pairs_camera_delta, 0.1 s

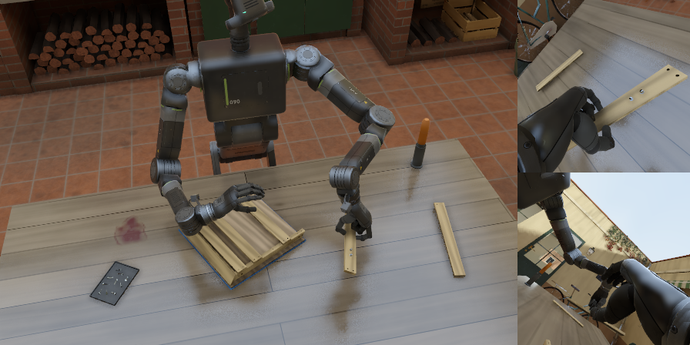R -8 86 1659, 93 14 34, 30 -81 -51, 60, tips 15 10 124, 21 84 126, 4 84 125, -12 85 121, -28 87 109. L 283 202 1639, -32 74 60, -94 -34 -8, 18, tips 17 -24 107, 18 -70 108, 6 -45 63, -10 -43 56, -22 -41 51. Base. Camera 1415, -4 -73 -68

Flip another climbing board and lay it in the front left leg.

R: position x=-31 y=-1 z=-26 rotation rx=+7.7 ry=+10.3 rz=-10.1 grip=+1 thumb thumb_x=+0 thumb_y=+0 thumb_z=+0 index index_x=+0 index_y=+0 index_z=+0 middle middle_x=+0 middle_y=+0 middle_z=+0 ring ring_x=+0 ring_y=+0 ring_z=+0 little little_x=+0 little_y=+0 little_z=+0 | L: position x=-47 y=-25 z=+3 rotation rx=-0.3 ry=-9.8 rz=+6.9 grip=-15 thumb thumb_x=+2 thumb_y=-17 thumb_z=-7 index index_x=+2 index_y=+16 index_z=-7 middle middle_x=+0 middle_y=+0 middle_z=+0 ring ring_x=+0 ring_y=+0 ring_z=+0 little little_x=+0 little_y=+0 little_z=+0 | base forward=+0 left=+0 turn_left=+0.0
